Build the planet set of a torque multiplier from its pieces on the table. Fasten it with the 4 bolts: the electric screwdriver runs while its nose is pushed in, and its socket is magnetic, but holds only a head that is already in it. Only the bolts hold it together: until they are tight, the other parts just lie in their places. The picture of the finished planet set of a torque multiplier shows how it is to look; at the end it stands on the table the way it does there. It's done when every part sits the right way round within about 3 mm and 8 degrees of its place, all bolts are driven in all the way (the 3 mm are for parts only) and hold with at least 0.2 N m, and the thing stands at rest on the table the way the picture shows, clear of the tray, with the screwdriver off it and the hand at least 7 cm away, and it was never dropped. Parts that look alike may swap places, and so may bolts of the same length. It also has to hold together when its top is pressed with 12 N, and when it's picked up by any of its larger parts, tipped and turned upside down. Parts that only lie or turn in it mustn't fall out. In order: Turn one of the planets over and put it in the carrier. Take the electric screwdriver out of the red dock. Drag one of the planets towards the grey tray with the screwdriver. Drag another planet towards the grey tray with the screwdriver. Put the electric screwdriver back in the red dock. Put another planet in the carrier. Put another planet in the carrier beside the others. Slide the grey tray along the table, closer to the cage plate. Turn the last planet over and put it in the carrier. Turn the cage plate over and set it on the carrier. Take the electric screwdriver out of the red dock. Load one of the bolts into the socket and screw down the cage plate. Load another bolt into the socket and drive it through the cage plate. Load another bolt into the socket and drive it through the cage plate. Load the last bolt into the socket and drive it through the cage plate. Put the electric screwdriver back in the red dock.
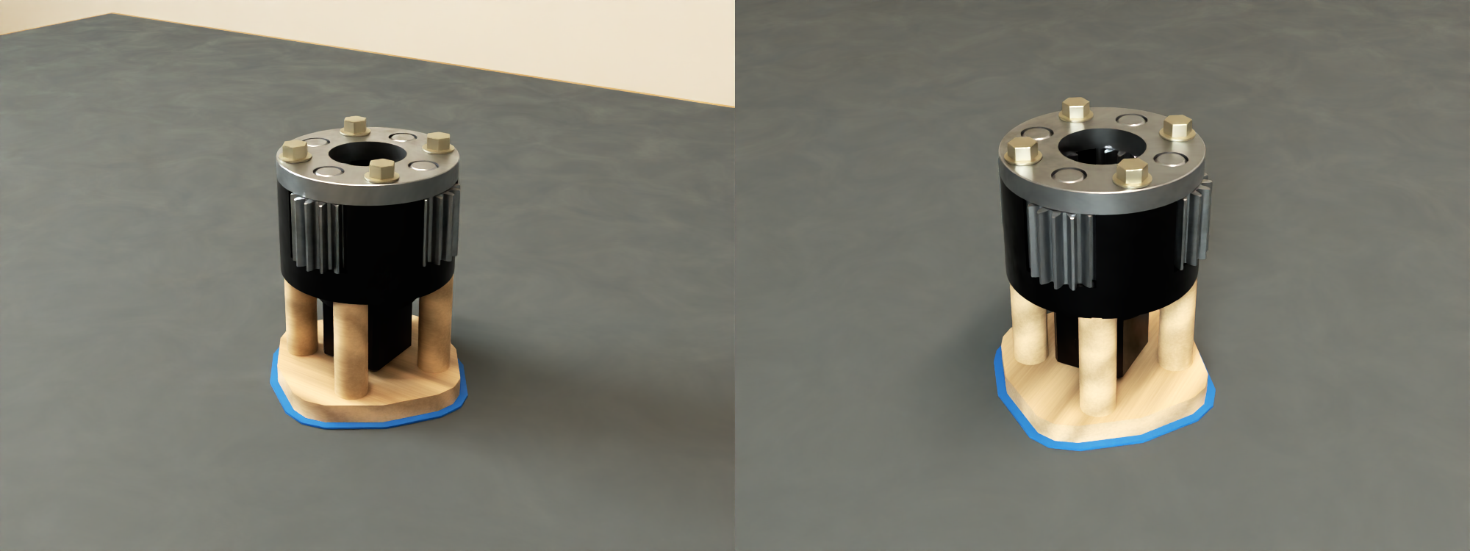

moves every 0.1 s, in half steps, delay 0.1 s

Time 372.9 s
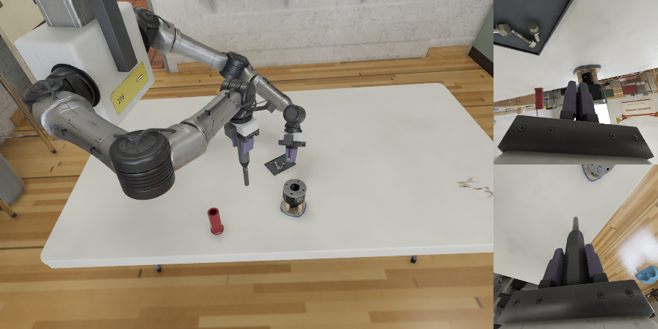C546 R493651415499600500561500421032e451594346 L530711453487573433588477458005e478654535

R592488550499536497500 L494478467468488529500
R591488552499534497500 L495476468468490529500
R589488553501530498500 L490480464470490530500
R586486551501528498500 L490478462470492530500
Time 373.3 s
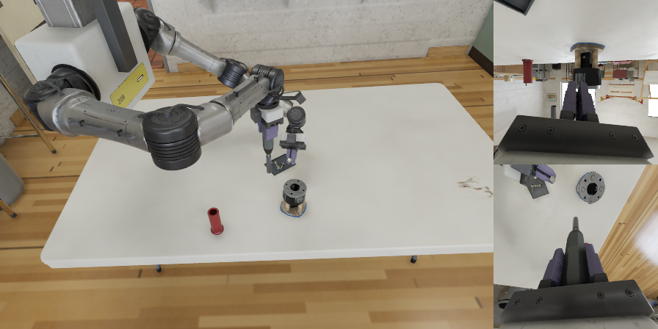C546 R512648427500600500539500408032e461594363 L529706446479551416595489470005e475658529

R577488543499522497500 L491476460475494526500
R562492533499514497500 L493478461481496521500
R543496522501508498500 L492486468489498512500
R525498512501504498500 L492492476
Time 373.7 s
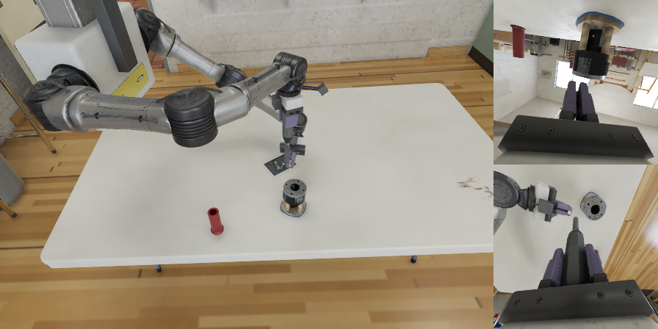C546 R525647435500600501528501404032e466595378 L527702438475534409596500474005e474661523

R511498505 L495496487
hold
hold
hold
hold
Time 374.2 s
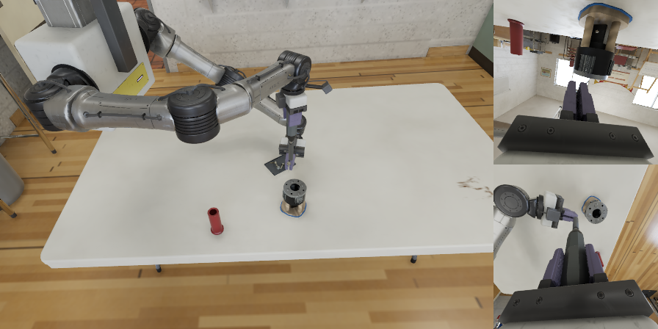C546 R527647435501600501527501404032e467595379 L526701436475534409597500474005e474661522

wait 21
R497504501
R492514502
R489518502
R494514501
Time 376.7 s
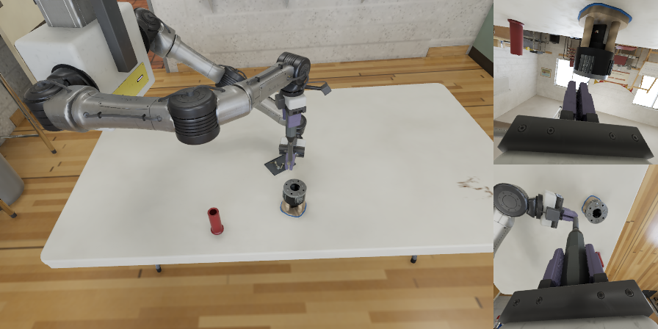C546 R525649436501600501527500404032e467597378 L526701436475534409597500474005e474661522

R500508500500502500500
R502506501
R502506501
R500506500 L500498500
